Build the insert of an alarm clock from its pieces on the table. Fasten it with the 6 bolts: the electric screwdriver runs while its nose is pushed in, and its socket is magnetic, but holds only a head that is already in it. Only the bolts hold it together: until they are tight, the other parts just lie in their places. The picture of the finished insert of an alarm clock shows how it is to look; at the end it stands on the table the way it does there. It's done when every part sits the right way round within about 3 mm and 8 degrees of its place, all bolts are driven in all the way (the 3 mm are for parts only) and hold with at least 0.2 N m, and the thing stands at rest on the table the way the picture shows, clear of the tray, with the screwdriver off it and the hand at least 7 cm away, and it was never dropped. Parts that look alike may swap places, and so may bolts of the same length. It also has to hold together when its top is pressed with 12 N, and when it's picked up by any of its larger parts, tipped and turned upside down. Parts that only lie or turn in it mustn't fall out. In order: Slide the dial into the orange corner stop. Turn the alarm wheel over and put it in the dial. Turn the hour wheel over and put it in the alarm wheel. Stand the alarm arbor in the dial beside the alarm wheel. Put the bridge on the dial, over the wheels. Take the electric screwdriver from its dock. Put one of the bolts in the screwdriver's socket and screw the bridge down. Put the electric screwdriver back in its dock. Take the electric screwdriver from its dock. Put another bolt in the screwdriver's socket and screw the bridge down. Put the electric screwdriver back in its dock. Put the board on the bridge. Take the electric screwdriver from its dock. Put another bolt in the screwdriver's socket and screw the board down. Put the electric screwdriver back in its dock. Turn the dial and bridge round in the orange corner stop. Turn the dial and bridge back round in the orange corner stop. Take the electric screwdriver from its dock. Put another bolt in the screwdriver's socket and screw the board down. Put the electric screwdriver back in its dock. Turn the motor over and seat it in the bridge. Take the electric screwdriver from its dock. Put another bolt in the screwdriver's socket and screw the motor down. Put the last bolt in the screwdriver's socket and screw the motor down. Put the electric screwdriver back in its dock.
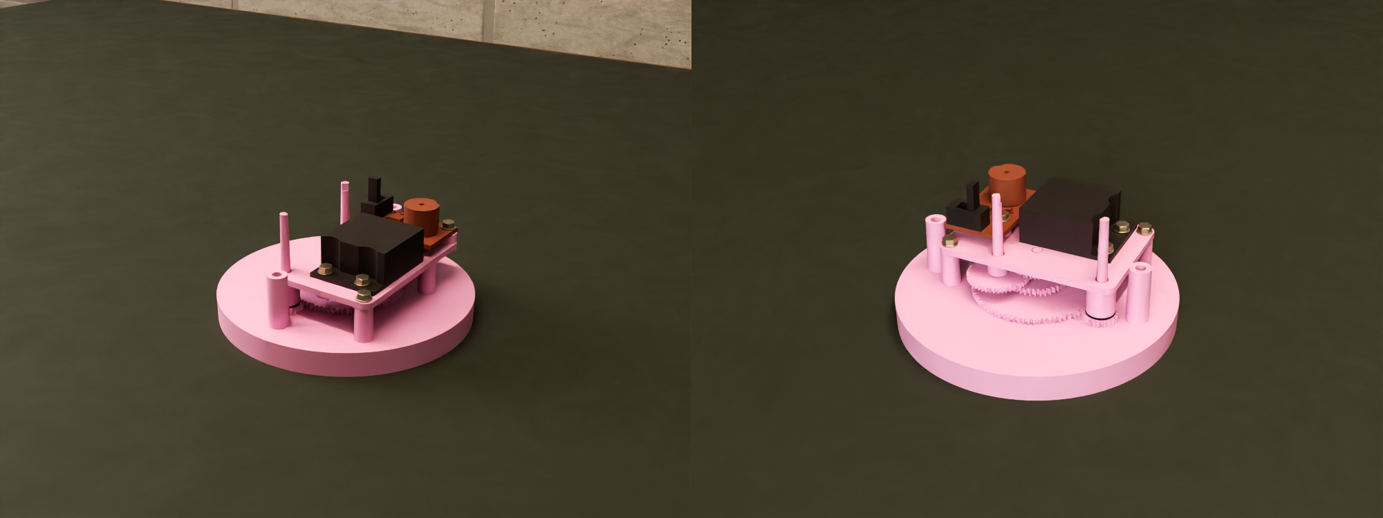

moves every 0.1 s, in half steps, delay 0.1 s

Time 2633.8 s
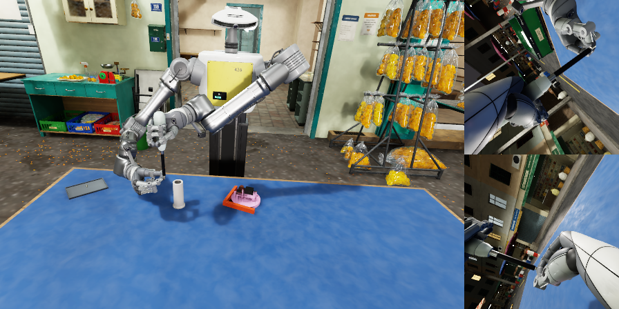C526 R446611434598482488491517402000t519545622i520555624m507549567r489546560e380613551 L448571418506512401599486504000t519448633i517435634m507459579r490462575e549519480

R502496501500494500500t501507497
R502496501500490500500t501507497i502493496
Rt501507497
Rt501507497
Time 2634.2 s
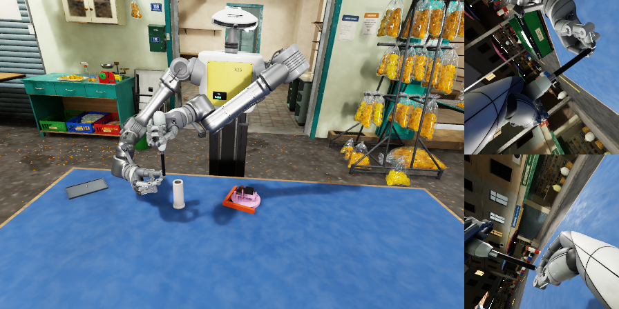C526 R446611434598482492496517402000t519545622i520555624m507549567r489546560e381613550 L448571418506512401599486504000t519448633i517435634m507459579r490462575e549519480

R502496504i500493496
Rt500504499i499496498m500500502r500500501
R502496504i500495498m500499503r500499502
R503496502t500505498
